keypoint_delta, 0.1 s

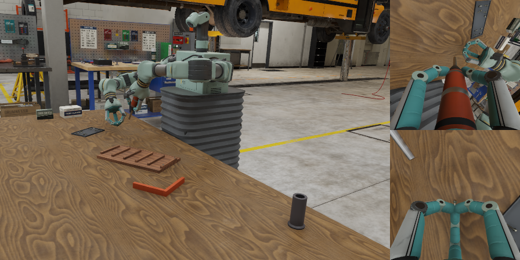R -392 460 1701, 32 81 -49, -87 46 18, 0, tips 0 -8 131, 7 4 131, -6 4 131. L -282 323 1589, -35 77 53, -92 -39 -4, 26, tips 0 22 145, 18 -10 145, -18 -10 145. Base. Camera 502, 1 27 96, 100 -4 0

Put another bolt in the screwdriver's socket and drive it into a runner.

R513507509518486494507485479t500502499i497498498m502499499 L477514535509502501482490502t499473485i464519470m538518468
